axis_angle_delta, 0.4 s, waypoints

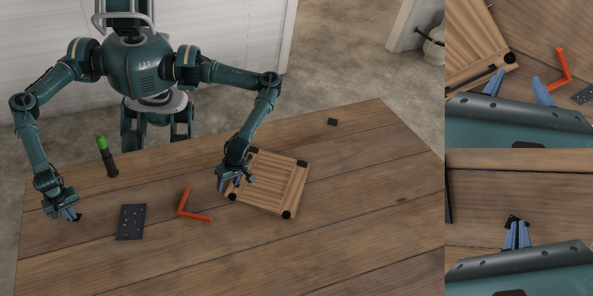R 583 -134 799, 0 6 -100, 64 -76 -5, 4. L 407 412 849, 0 -15 -99, 60 -79 12, 58. Base. Camera 1144 486 1847, -68 -9 -73, -13 99 0

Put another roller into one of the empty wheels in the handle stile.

right position: -4.2 4.8 5.0; rotation: 0.97 0.08 -0.21 26.5; gripper: 0.0
left position: 1.6 -9.0 3.5; rotation: -0.98 -0.07 -0.18 28.1
base: 0.0 0.0 0.0
